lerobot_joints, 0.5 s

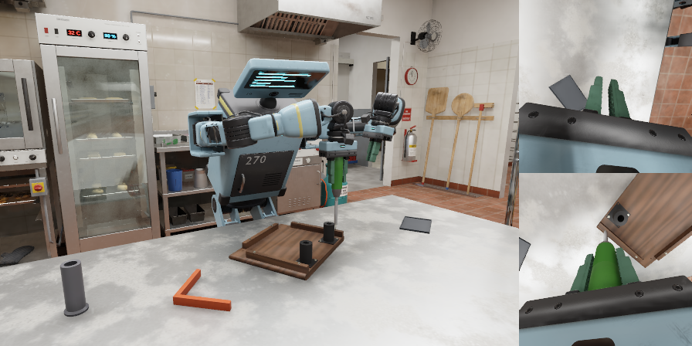R joints 124 5 -81 75 90 -100 76, 540 20 206, 1 0 -100, -11 -99 0, 33. L joints 122 59 -73 111 108 -97 137, 456 252 244, -5 -24 -97, -99 17 0, 11. Torso joints 364. Base. Camera 1323 -665 421, -87 45 -19, 46 89 -1
{"right_j1.pos": 123.7, "right_j2.pos": 5.3, "right_j3.pos": -81.0, "right_j4.pos": 74.7, "right_j5.pos": 90.3, "right_j6.pos": -99.8, "right_j7.pos": 76.1, "right_grip.pos": 30, "left_j1.pos": 122.0, "left_j2.pos": 58.5, "left_j3.pos": -72.6, "left_j4.pos": 111.2, "left_j5.pos": 108.1, "left_j6.pos": -97.4, "left_j7.pos": 136.5, "left_grip.pos": 10, "t1.pos": 364.0, "forward.pos": 0.0, "left.pos": 0.0, "turn_left.pos": 0.0}

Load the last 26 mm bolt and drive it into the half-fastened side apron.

{"right_j1.pos": 122.6, "right_j2.pos": 5.4, "right_j3.pos": -81.5, "right_j4.pos": 75.1, "right_j5.pos": 89.4, "right_j6.pos": -99.0, "right_j7.pos": 76.2, "right_grip.pos": 21, "left_j1.pos": 122.0, "left_j2.pos": 58.6, "left_j3.pos": -72.6, "left_j4.pos": 111.2, "left_j5.pos": 108.1, "left_j6.pos": -97.4, "left_j7.pos": 136.5, "left_grip.pos": 10, "t1.pos": 364.1, "forward.pos": 0.0, "left.pos": -0.1, "turn_left.pos": 0.0}
